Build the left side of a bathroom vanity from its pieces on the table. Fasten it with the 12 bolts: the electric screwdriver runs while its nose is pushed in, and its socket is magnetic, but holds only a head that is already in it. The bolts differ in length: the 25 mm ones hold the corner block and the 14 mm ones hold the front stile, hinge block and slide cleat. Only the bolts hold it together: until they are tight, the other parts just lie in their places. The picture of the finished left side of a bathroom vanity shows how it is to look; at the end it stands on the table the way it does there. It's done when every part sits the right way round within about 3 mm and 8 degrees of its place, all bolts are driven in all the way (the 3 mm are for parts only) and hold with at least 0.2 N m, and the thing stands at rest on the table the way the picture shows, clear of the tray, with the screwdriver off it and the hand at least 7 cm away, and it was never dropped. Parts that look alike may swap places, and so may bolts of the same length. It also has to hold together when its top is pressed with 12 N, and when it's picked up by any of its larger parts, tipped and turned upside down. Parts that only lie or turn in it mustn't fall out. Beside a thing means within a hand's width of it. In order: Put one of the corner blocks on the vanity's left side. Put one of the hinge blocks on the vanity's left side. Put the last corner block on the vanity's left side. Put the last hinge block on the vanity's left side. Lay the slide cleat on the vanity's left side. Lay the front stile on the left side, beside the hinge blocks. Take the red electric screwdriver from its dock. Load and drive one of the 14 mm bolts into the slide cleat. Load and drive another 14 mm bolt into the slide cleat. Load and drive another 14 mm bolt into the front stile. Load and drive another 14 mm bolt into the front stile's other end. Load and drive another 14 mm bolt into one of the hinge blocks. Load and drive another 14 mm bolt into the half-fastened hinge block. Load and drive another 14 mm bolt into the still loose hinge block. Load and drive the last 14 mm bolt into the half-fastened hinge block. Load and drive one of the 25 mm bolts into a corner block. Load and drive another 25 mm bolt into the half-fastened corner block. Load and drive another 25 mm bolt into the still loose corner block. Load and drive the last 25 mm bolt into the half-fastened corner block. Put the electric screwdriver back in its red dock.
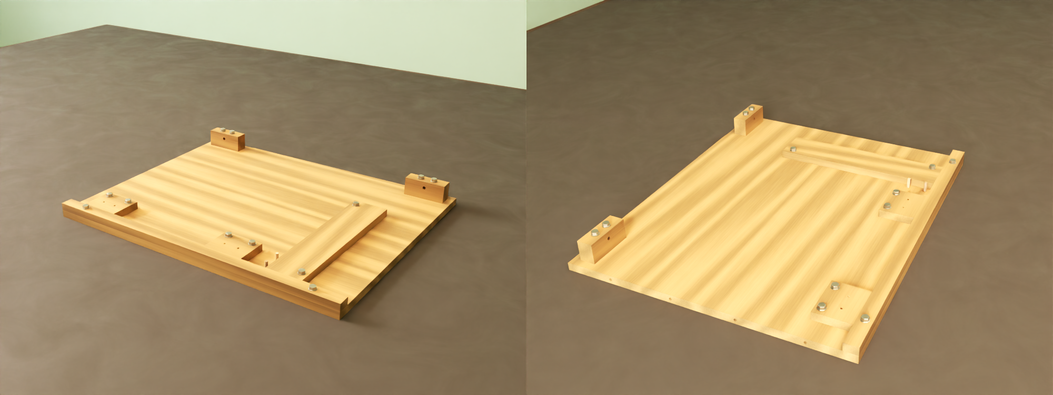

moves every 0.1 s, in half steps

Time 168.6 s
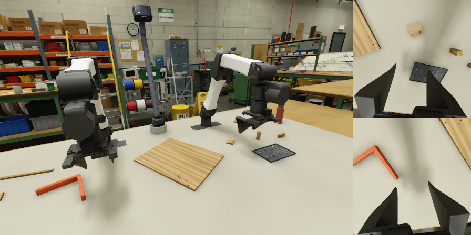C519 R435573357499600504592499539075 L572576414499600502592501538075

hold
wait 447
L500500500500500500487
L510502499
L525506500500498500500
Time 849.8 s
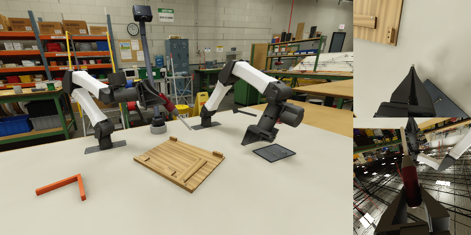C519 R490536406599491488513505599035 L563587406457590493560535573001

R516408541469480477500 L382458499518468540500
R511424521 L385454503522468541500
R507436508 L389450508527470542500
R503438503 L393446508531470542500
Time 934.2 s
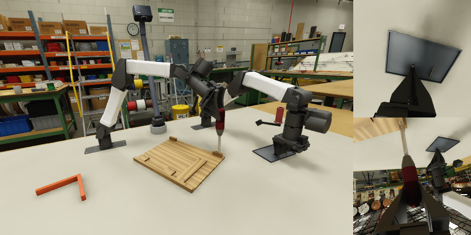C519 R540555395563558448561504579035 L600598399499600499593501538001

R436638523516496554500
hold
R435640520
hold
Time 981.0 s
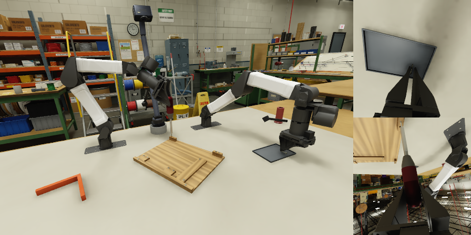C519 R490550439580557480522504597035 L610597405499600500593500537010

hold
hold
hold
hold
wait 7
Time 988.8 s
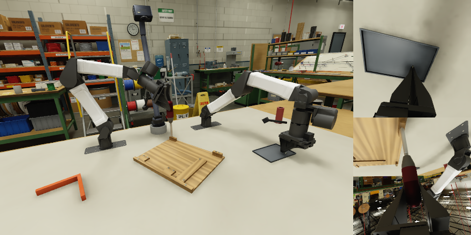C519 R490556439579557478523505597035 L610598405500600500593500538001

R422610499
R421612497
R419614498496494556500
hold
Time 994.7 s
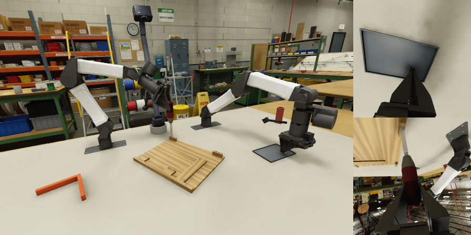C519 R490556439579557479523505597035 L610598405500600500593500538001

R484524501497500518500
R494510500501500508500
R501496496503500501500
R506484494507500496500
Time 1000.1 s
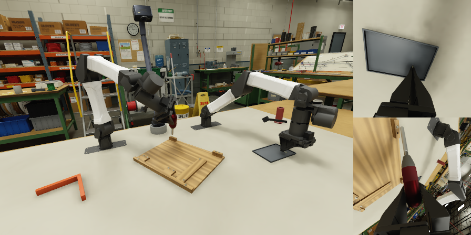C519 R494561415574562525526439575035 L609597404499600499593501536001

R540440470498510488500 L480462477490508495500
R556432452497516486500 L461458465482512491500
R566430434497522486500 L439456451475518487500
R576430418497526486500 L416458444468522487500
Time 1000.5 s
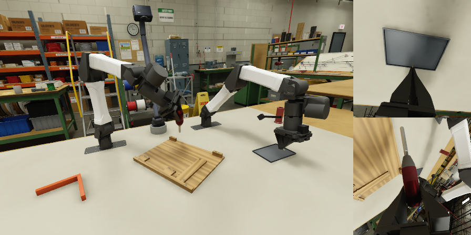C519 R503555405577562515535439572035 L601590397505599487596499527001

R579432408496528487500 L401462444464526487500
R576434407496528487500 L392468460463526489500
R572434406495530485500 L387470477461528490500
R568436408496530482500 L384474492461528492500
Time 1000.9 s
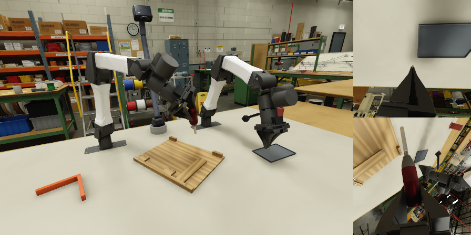C519 R515549388579562498548441565035 L580584389507592461599496509001

R563440411496528482500 L380478502460528494500
R555444425496524480500 L380486513460530494500
R549448444494518481500 L380490525461530496500
R539454470494510483500 L381494535461530498500
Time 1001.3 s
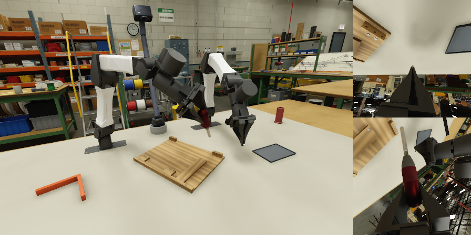C519 R523547376579560486556440557035 L557581391500578437599492491001

R530460490 L388498544461530498500
R521462499 L397502551462530500500
R520460502 L407506556465528501500
L425504548472522503500
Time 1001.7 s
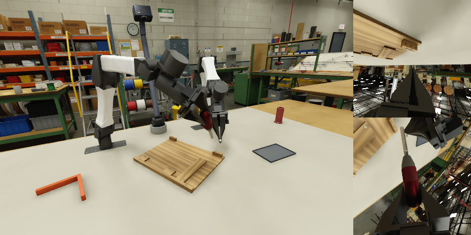C519 R524548376578560485557440556035 L538581400487560421596488475001

L445500537480518503500
L466496520487510500500
L485494507
hold
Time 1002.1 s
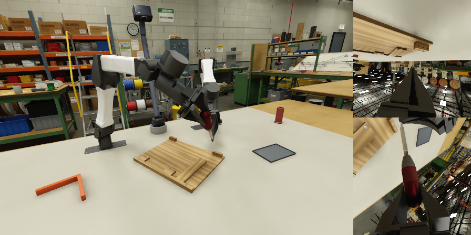C519 R524548376578560485557440556035 L533580403482555418595486470001

hold
hold
hold
L500496500
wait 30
L501496496
L503494495
L500494494
R517456501495498485500 L497492492498502501500
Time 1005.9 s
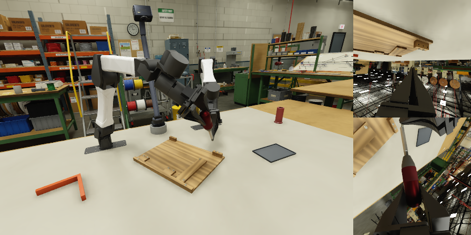C519 R524548376578560485557440556035 L533580403482554418595486470001

R516462505497496486500 L496486489494502502500
R515466512500496487500 L496478482490502501500
R515468518503494489500 L495472478487502500500
R516470522504492488500 L497468473484502501500
R515470527506490487500 L497468473478502505500
R516470530509490489500 L496468474476504504500
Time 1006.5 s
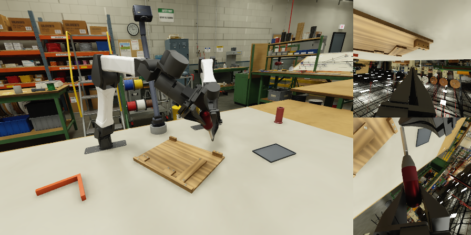C519 R524548376579560486557440556035 L533579402482554418594486470001

R516474537 L493464473480504503500
R516474541511488490500 L492456471487502500500
R513472544511484488500 L495450466489504499500
R511468545511480484500 L496446461488506502500
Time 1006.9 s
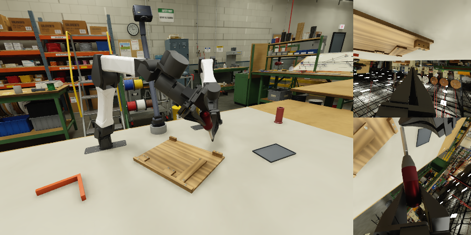C519 R524548376579560486556439556035 L533580402481554418594487469001

R511468547508476480500 L494448462485512507500
R512468549508474478500 L492450465484516509500
R513466551506470475500 L495452466483520512500
R512466549506468473500 L495452466484522514500
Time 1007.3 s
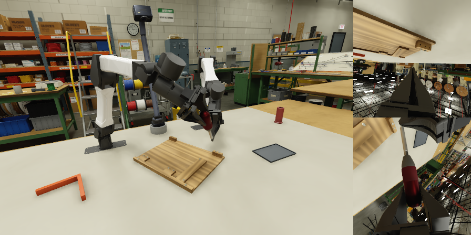C519 R523548376583555491548438562035 L533580402472557423592493462001

R511464547504466473500 L495454466485524513500
R511464545504466473500 L496458468485524513500
R511464545502468474500 L498460469485524513500
R508466544502468474500 L497462472487524513500
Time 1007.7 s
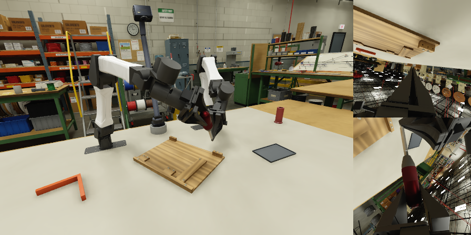C519 R524548376588547498535436568035 L532579402459557429587502452001

R510472541503468476500 L497464472487522513500
R509476539503468478500 L497464472487522513500
R508476537503468478500 L497468473487522513500
R508480537504470480500 L497468473489520510500
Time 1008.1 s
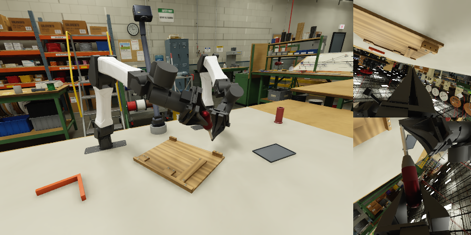C519 R524548376593537508519437575035 L532579402444555438579514441001

R506486536506474485500 L497468472491518505500
R505492534505480490500 L497466472493514498500
R504494530 L498464469494512494500
R502494525505488496500 L501466470495508491500
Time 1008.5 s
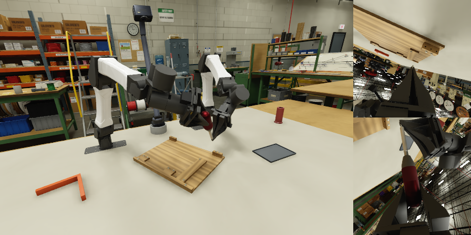C519 R524548376594533513512437577035 L532579403439559446575519436001

R503482516500492494500 L500478481497504492500
R504468505496494489500 L502492493499502496500
R505458496491496486500 L504504501501500497500
R508448493488496483500 L503510509508498497500
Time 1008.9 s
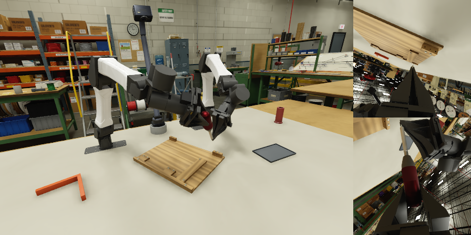C519 R524548375594532512512438577035 L533579403441563449575519436001

R508446493 L503512509
hold
R508446493488498483500 L501512510
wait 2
R506446494
hold
R506448494 L503510508506498498515
R508450497491496484500 L501504502504500499510
R508452499493496485500 L500502500500500500500
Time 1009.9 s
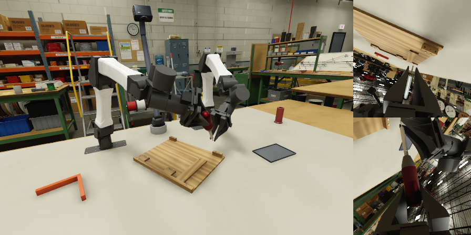C519 R524548376594532512511438578035 L532579403441563450575520436013

hold
L499500498
hold
hold
hold
L500500500
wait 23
R506448498 L506498506
R506444500 L515494512502498499500
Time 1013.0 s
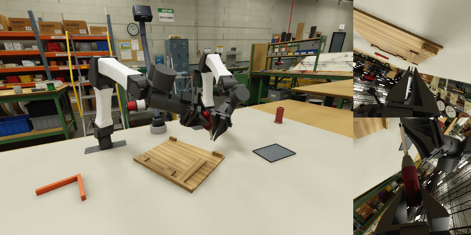C519 R524547376594532512511438578035 L533579403441563450575520437011

R508438506491496486500 L527488516506492498500
R508436512489496487500 L540484518509484495500
R511436532486498490500 L554484516518474490500
R513436559485498494500 L562486515525464487500
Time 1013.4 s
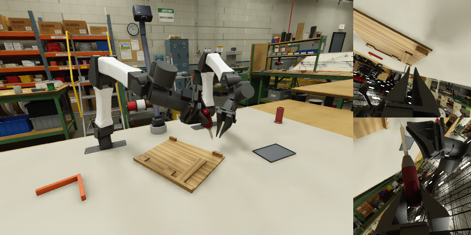C519 R525546379593535511513440579035 L541578407450570449583522448011

R513436590482498497500 L566484516531454485500
R512438612478500499500 L568484520535448484500
R503444621475500500500 L569482523535446484500
R494448620475500500500 L570482527532446483500
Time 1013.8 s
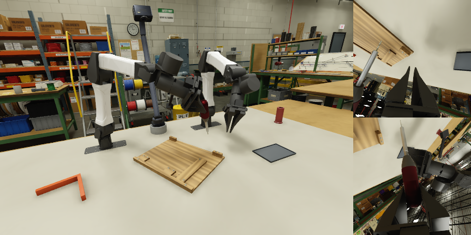C519 R525544399589545506519451585035 L554575410474584453596520483011

R479452614472502499500 L570478532532444481500
R469452609470504499500 L566474535530444482500
R456452603470504497500 L563472536525448481500
R448452596467502496500 L556472534521452482500
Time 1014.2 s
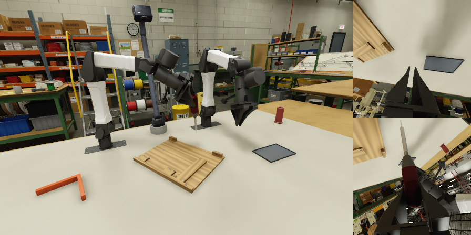C519 R516544420584554496524469592035 L566570417500594465598508520011

R437454584465502495500 L540476527516464486500
R430456576464502493500 L527482518511474490500
R428460562466502492500 L516490509
R434466547469502489500
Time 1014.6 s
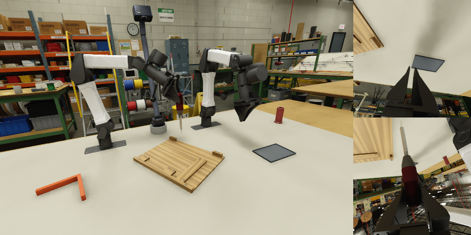C519 R500544434580558483525493597035 L570567420510595472594500534011

R453470530475502487500
R474472517484502484500
R494472508492502482500
R508472504
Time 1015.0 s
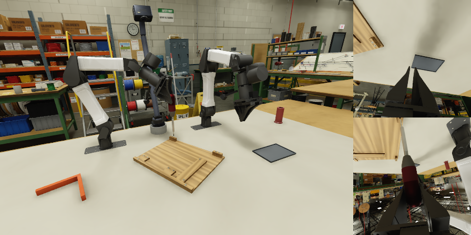C519 R493547437579557478524504597035 L570567420510595472594500534011

hold
L503500501
hold
hold
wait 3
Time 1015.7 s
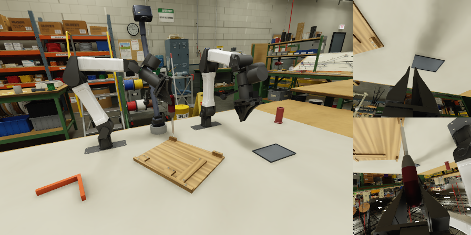C519 R492548437579557477525504597035 L570567420510595472594500534011

hold
hold
hold
hold
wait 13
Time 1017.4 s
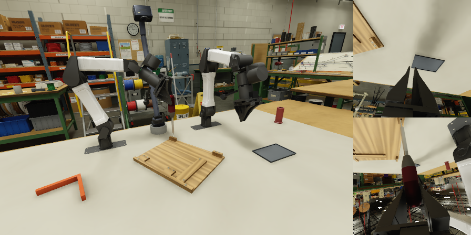C519 R492548437579557477525504597035 L570567420510595472594500534011

hold
hold
hold
hold
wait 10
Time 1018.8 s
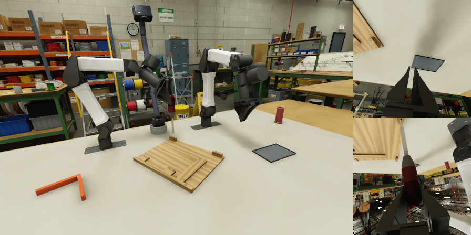C519 R492548437579557477525504597035 L570567420510595472594500534011

hold
hold
hold
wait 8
R519460500
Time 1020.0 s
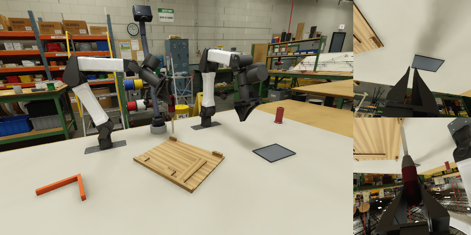C519 R492548437579557477525504597035 L570567420510595472594500534011

R518462503
R519464506
R518464504
R519464500
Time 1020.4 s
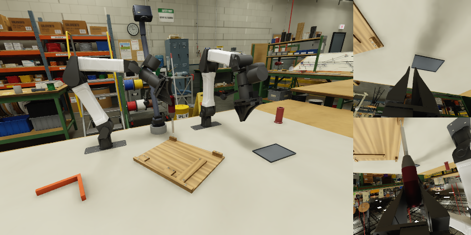C519 R493548438579557477524505597035 L570567420510595472594500534011

R519464500
R517464501
R518464498
hold
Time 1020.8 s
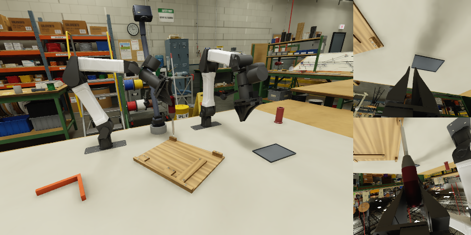C519 R493549437579556477524504597035 L570567420510595472594500534011

R518466498
hold
R520468496
hold
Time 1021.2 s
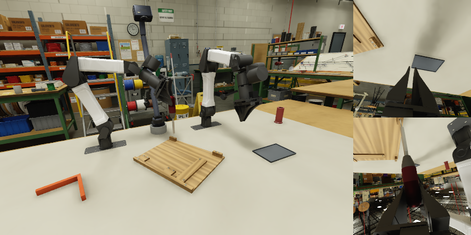C519 R493549437580556477524505597035 L570567420510595472594500534011

R518468496
hold
hold
hold
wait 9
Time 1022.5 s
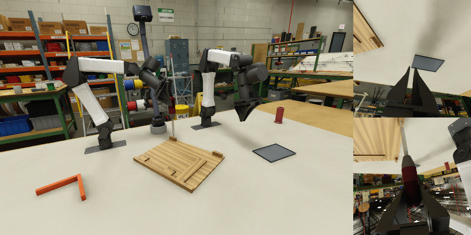C519 R493550437579557477525505597035 L570567420510595472594500534011

hold
hold
hold
hold
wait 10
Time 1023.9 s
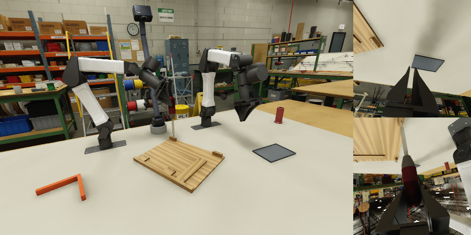C519 R493550437579557477525505597035 L570567420510595472594500534011

hold
hold
hold
hold
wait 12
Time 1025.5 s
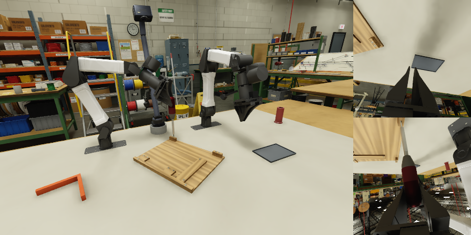C519 R493550437579557477525505597035 L570567420510595472594500534011

hold
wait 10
R521464499
R521468499
R520472497
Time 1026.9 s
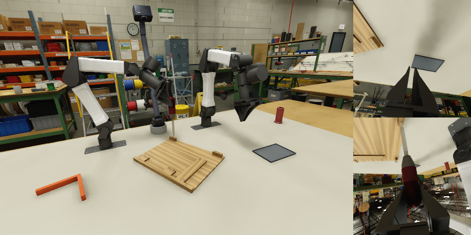C519 R493550437579557477524505597035 L570567420510595472594500534011

R519474500
R519472500
R520472497
R522470501
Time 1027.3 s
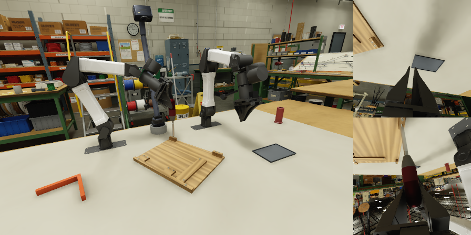C519 R493552437579557477525505597035 L570567420510595472594500534011

R520470502503502482500
R518470498
R516474499502502487500
R513480502501502489500
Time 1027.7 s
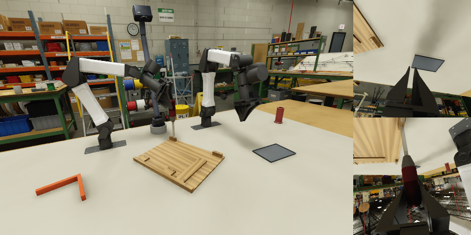C519 R493553437579556477524504597035 L570567420510595472594500534011

R510488499502502493500
R504496499501502497500
R497508503501500502500
R490522501501500508500
R479536501499500515500
R468554500499500523500
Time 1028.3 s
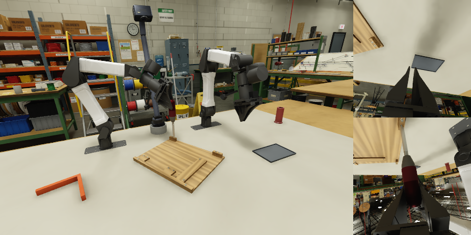C519 R493554437579557477524505597035 L570567420510595472594500534011

R458570499497498530500
R448582496498498539500
R439592495497498543500
R436596498496496546500
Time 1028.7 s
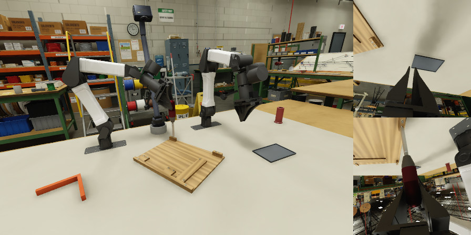C519 R492554437579557477525505597035 L570567420510595472594500534011

R437598500
R435598496
R435598496497496547500
hold
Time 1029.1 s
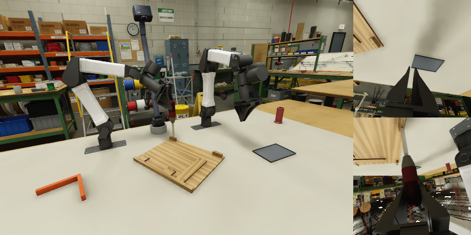C519 R492555437579557477525505597035 L570567420510595472594500534011

R435598501
hold
hold
hold
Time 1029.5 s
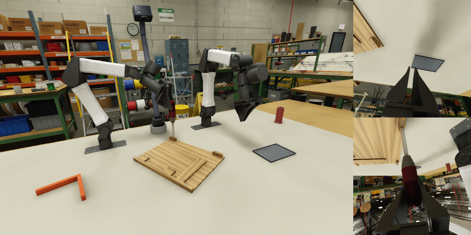C519 R492555437579557477525505597035 L570567420510595472594500534011

R432600499
hold
R432600498497496549500
hold
